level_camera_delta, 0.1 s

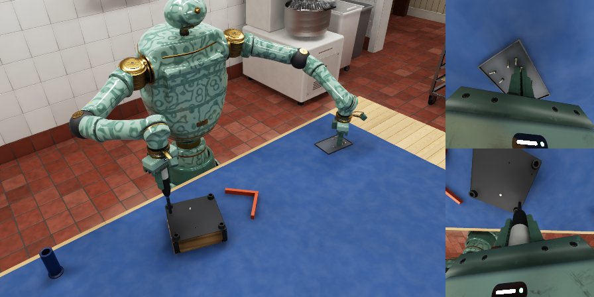R -228 795 921, 0 100 0, -62 0 -78, 30. L 488 993 1389, 0 100 0, -26 0 -97, 2. Base. Camera 1008, -3 59 81, 100 5 0

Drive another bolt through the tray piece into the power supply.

R499505500500500500470 L500501499500500500498 B500500500
